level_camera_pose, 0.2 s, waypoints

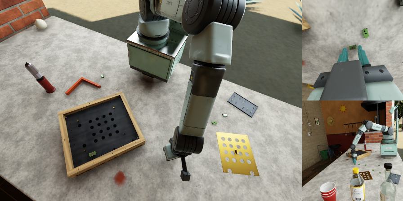R 132 613 120, 0 100 0, 96 0 27, 33. Camera 644, 5 84 54, 100 -6 0
R533653280500600500596500527033

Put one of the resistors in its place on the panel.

R533656280500600500597500526033
